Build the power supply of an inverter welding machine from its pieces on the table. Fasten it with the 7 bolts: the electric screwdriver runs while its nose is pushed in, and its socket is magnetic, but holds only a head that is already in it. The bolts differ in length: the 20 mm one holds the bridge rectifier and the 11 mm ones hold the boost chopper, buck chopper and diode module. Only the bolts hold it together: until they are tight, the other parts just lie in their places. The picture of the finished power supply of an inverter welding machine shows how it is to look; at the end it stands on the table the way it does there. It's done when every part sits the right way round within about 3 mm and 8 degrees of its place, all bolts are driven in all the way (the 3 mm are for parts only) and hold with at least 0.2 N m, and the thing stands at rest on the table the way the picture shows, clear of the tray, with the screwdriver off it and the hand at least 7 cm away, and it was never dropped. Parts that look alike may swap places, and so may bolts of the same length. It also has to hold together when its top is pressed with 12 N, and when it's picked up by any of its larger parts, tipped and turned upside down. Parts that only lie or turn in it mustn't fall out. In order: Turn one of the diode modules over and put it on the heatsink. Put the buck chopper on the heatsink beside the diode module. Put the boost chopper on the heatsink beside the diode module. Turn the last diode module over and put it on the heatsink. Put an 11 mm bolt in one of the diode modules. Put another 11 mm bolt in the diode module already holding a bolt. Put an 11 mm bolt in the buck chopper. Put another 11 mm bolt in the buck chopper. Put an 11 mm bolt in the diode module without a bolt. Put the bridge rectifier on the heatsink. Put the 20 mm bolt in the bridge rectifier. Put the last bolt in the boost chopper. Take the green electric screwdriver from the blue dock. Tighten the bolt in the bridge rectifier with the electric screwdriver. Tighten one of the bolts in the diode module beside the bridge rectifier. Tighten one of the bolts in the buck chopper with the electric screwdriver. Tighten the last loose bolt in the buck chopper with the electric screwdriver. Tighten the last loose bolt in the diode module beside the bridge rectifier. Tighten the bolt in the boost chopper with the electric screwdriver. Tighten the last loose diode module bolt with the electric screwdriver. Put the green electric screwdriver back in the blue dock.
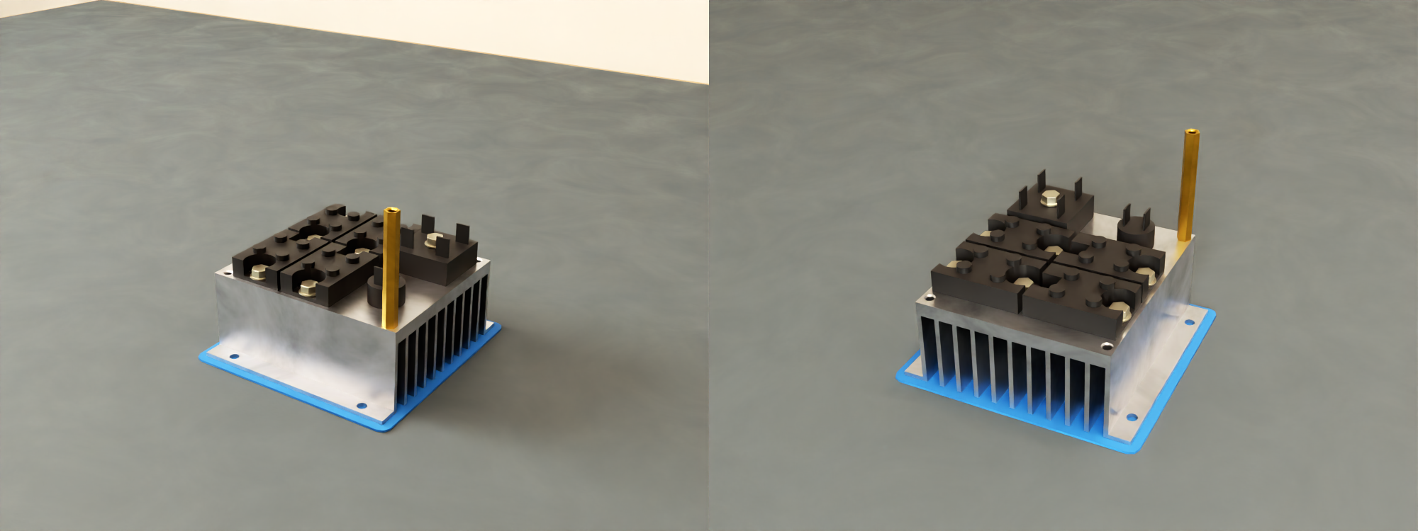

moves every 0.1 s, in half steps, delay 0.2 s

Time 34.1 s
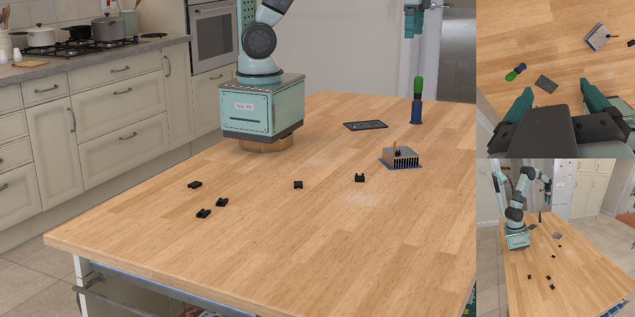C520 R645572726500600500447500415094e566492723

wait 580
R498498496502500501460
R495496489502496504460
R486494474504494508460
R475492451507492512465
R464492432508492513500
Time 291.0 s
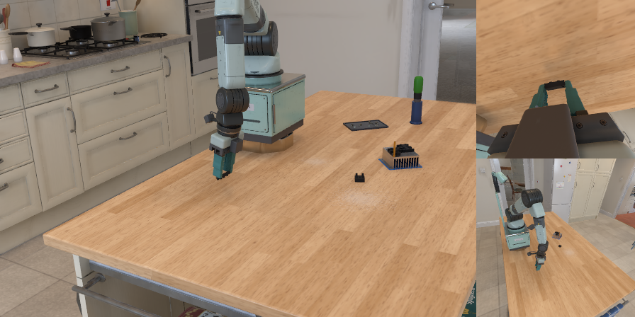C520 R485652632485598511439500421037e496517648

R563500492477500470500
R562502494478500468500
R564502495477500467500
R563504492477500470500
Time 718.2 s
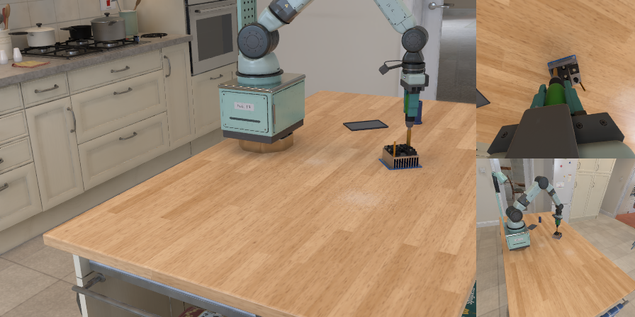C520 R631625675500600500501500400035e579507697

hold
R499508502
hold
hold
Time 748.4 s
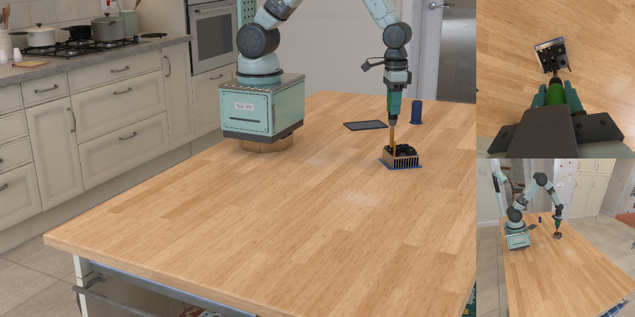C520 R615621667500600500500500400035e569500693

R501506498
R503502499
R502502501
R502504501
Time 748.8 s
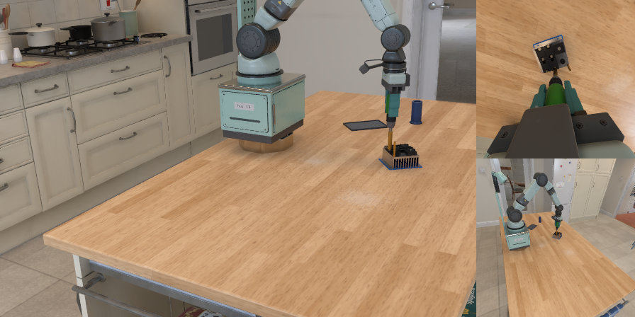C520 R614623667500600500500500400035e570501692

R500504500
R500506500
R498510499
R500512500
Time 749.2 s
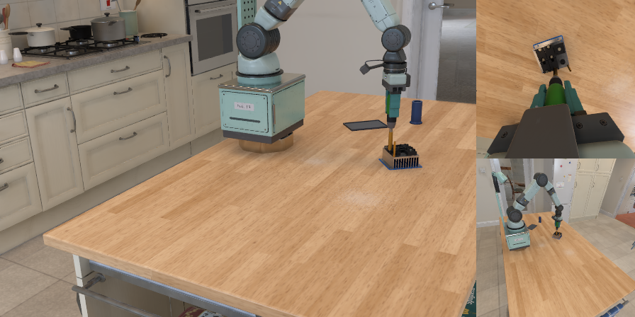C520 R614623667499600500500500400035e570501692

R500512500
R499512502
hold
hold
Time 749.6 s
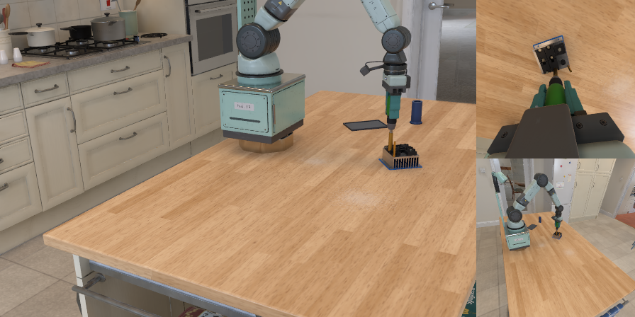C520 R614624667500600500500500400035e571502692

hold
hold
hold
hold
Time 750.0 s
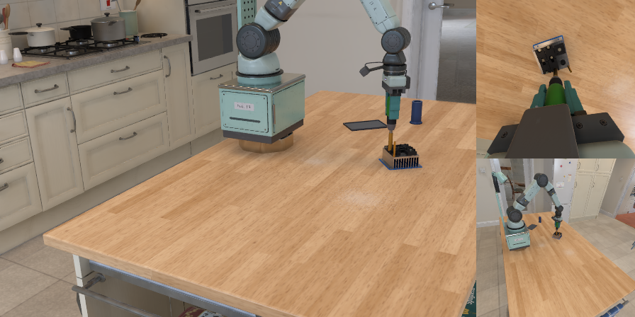C520 R614624667500600500500500400035e571502692

hold
hold
R498508499
R498512499
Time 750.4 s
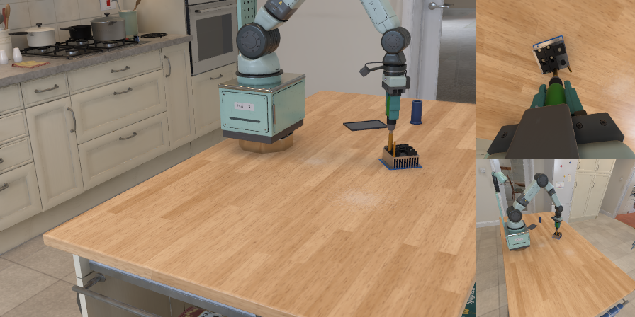C520 R614625667500600500500500400035e571502692

hold
hold
hold
hold
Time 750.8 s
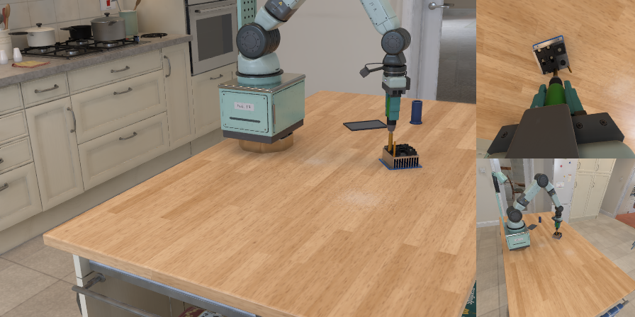C520 R614625667500600500500500400035e571502691

R499508502
hold
hold
R498508499
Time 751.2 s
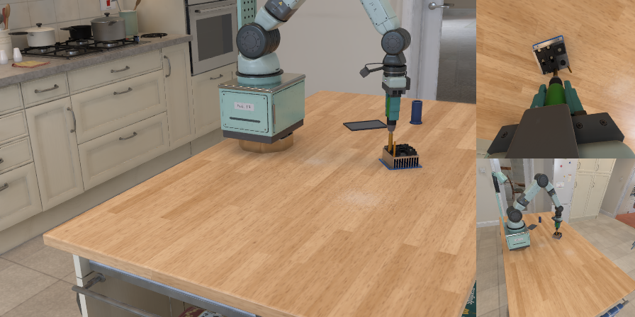C520 R614625667500600500500500400035e571502691

hold
hold
R500510500
hold
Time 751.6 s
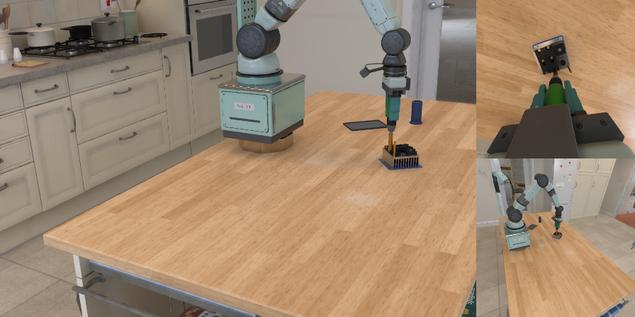C520 R614625667500600500500500400035e571502691

hold
hold
R497508501
hold
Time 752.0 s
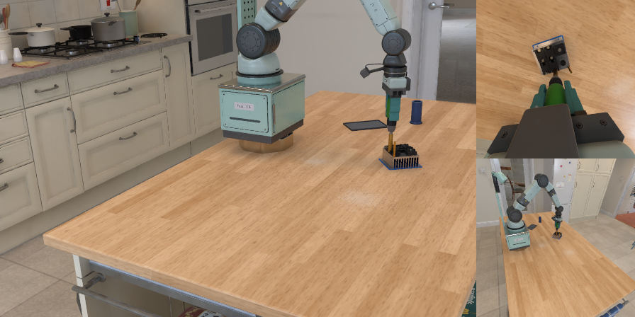C520 R614626667499600500500500400035e571502691

hold
hold
hold
hold
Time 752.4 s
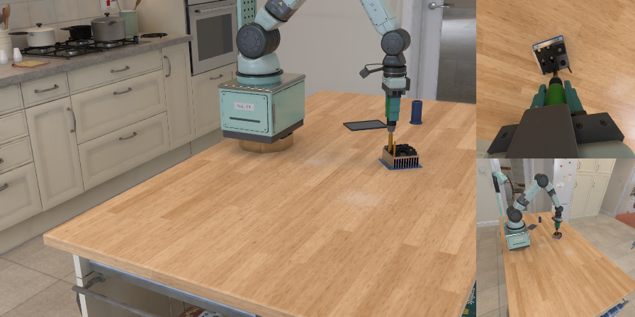C520 R614626667500600500500500400035e571502691

hold
hold
hold
hold
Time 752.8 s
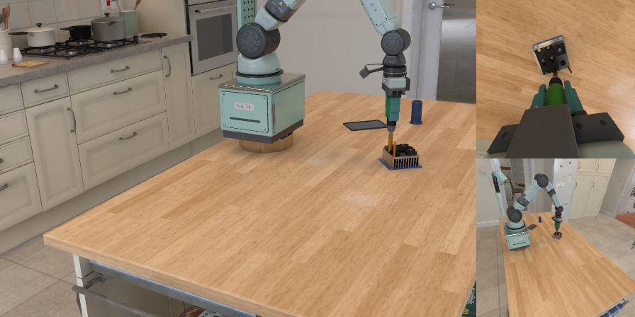C520 R614626667500600500500500400035e571502691

hold
hold
hold
hold
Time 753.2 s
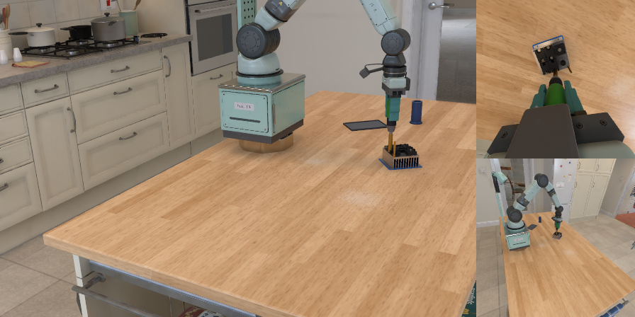C520 R614626667500600500500500400035e571502691

hold
hold
hold
hold
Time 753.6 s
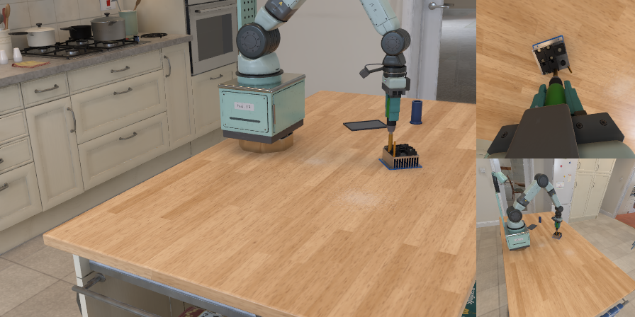C520 R614626667500600500500500400035e571502691

hold
hold
hold
hold
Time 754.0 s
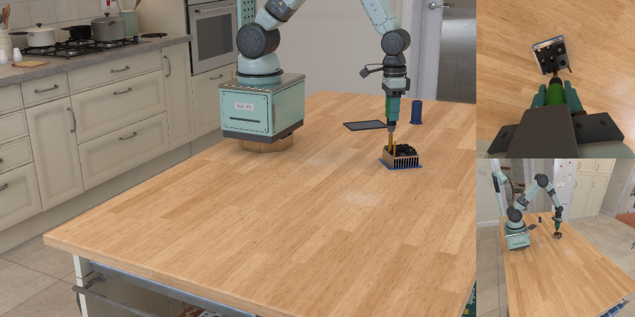C520 R614626667500600500500500400035e571502691

hold
hold
hold
hold
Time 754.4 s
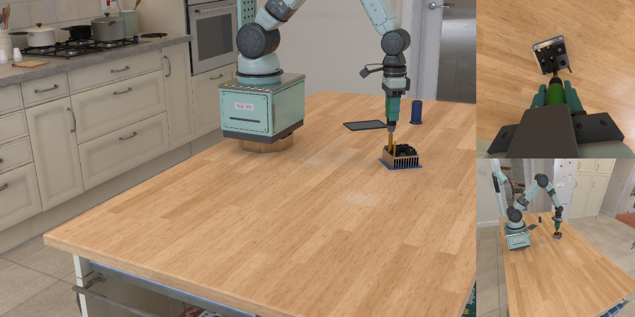C520 R614626667500600500500500400035e571502691

hold
hold
hold
hold
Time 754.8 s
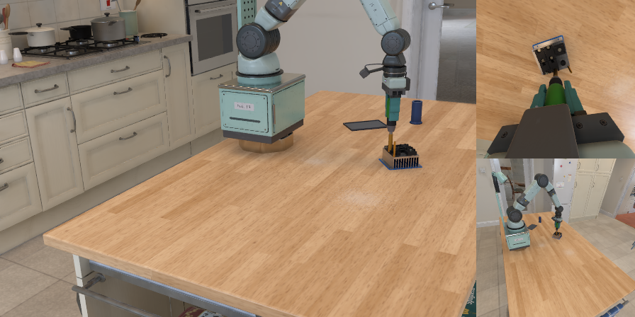C520 R614626667500600500500500400035e571502691

hold
hold
hold
hold
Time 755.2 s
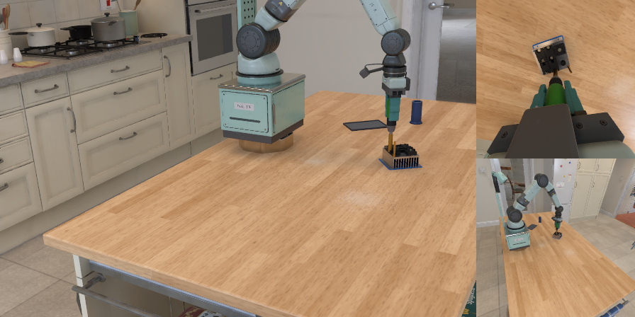C520 R614626667500600500500500400035e571502691

hold
hold
hold
hold
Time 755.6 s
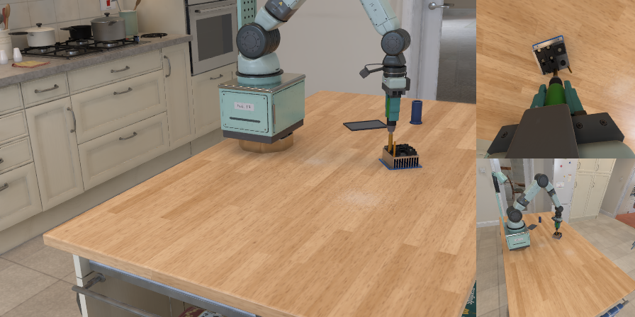C520 R614626667500600500500500400035e571502691

hold
hold
hold
hold
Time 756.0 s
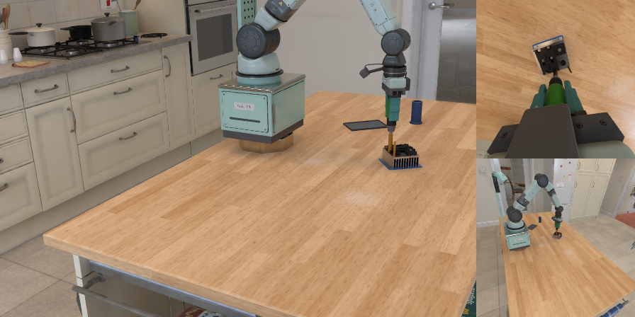C520 R614626667500600500500500400035e571502691

hold
hold
hold
hold
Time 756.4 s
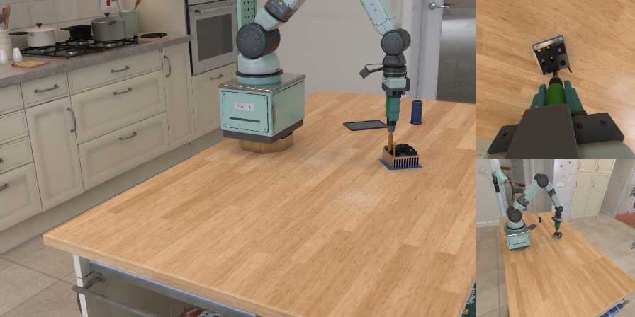C520 R614626667500600500500500400035e571502691

hold
hold
hold
hold
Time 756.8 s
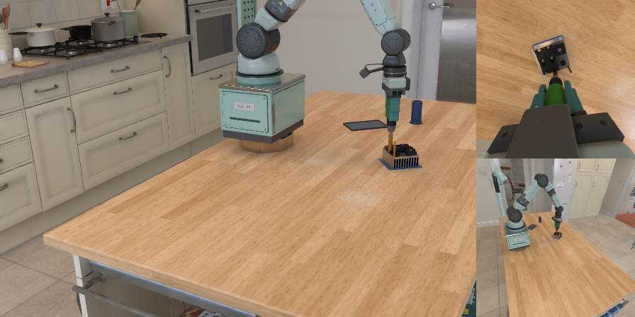C520 R614626667500600500500500400035e571502691

hold
hold
hold
hold
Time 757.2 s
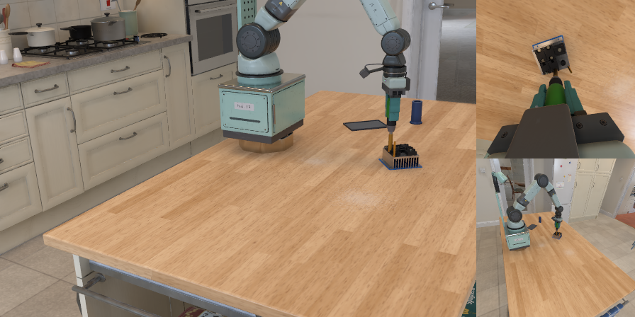C520 R614626667500600500500500400035e571502691

hold
hold
hold
hold
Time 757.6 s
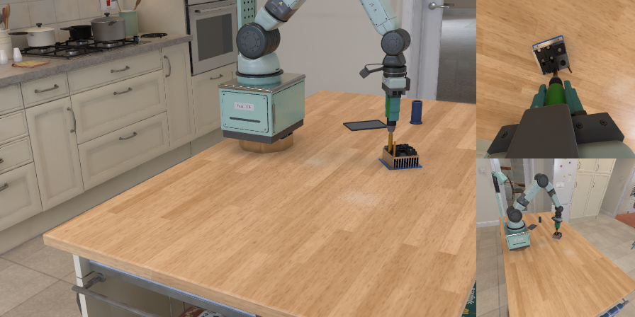C520 R614626667500600500500500400035e571502691

hold
hold
hold
hold
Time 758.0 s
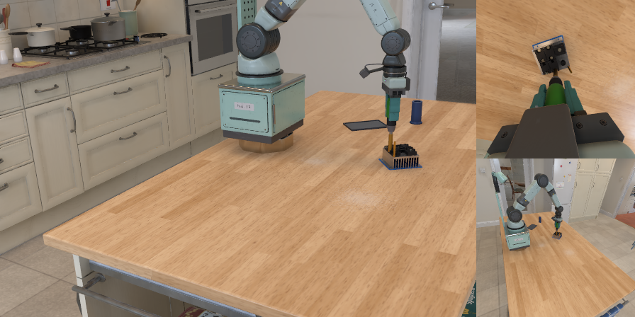C520 R614626667500600500500500400035e571502691

hold
R498504499
R498496499
R497486501
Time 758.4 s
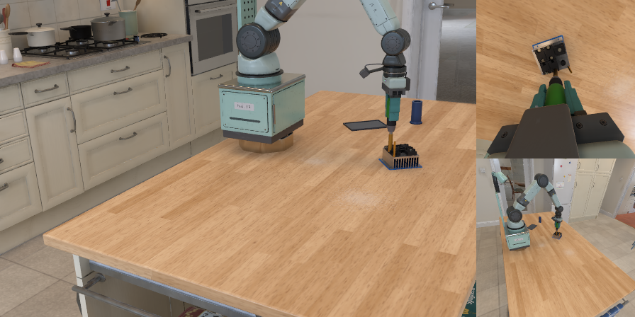C520 R614626667500600500500500400035e571502691

R497482501
R499476502
R500480507
R498488518
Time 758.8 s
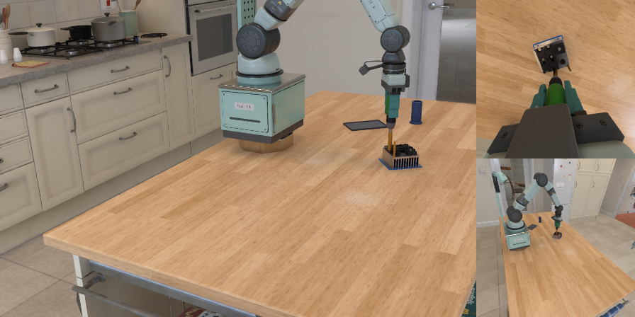C520 R614623667500600500500500400035e570501692

R495494525
R494498530
R495500525
R496502519
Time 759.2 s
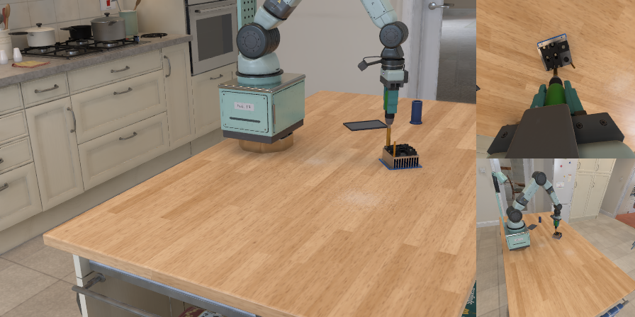C520 R613621672500600500500500400035e568498695

R497506508
R501508503
R502506501
R502504501
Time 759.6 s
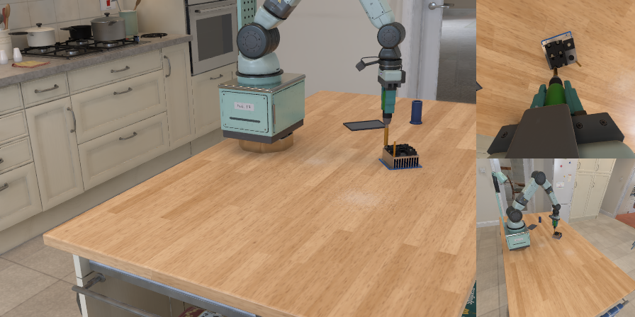C520 R613622674499600500500500400035e569498696

R500502500
hold
hold
R500502500
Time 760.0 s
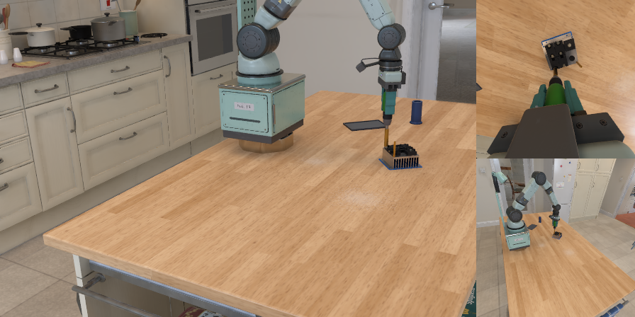C520 R613623674500600500500500400035e569499696

R501504498
R502504497
R502502497
R502502497
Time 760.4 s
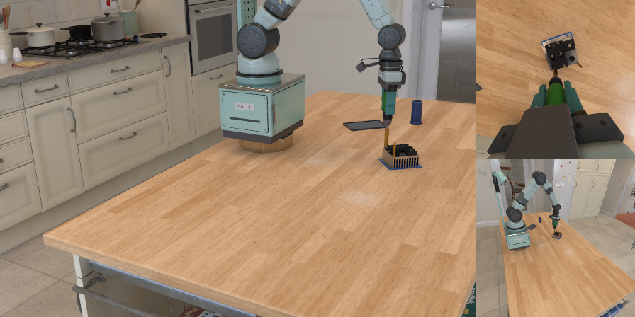C520 R613623674500600500500500400035e569499696

R499504497e507504505
R499506497
R498508499
R498512499
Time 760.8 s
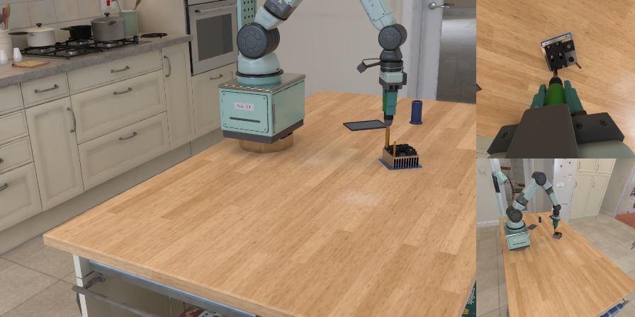C520 R614623673500600500500500400035e570499696

R498512499
R497510501
R497510501
hold
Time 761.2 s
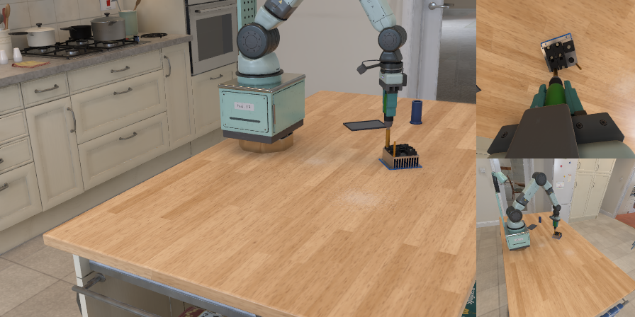C520 R614624673500600500500500400035e570500696

hold
hold
hold
hold
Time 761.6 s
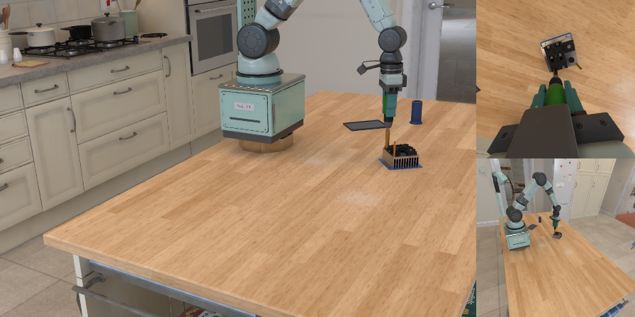C520 R614624673500600500500500400035e571500696

hold
hold
hold
R500508500
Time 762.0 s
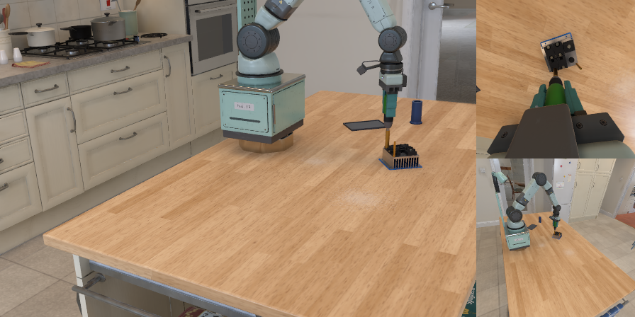C520 R614624673500600500500500400035e571500696

R500510500
R500510500
hold
hold
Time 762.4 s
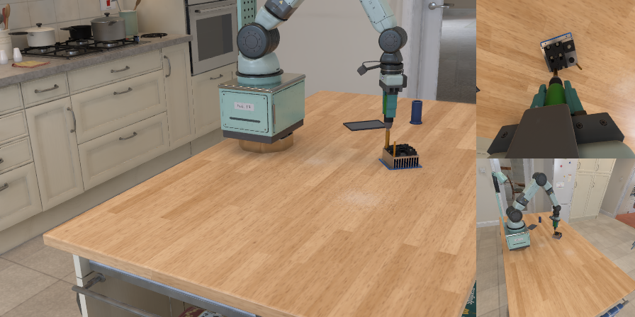C520 R614625673499600500500500400035e571500696

R497510501
hold
hold
hold
